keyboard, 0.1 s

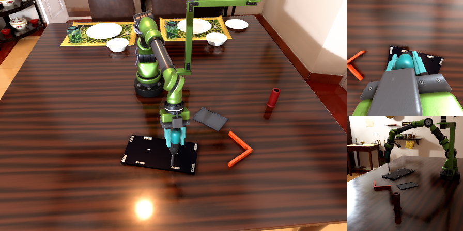R 3 683 560, 2 94 -33, -97 -7 -24, 40. Camera 865, 0 70 71, 100 0 0

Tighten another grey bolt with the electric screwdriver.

> d7 f4 s1 i1 j3 x10
